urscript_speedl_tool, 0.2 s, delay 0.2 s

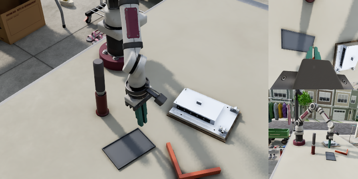R 33 743 635, 11 99 4, 69 -11 71, 6. Camera 821, 1 69 72, 100 -1 0

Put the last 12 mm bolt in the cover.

speedl(in_tool([-0.024, 0.098, -0.013, -0.61, -0.49, -0.79]), a=5)
rq_move(255)
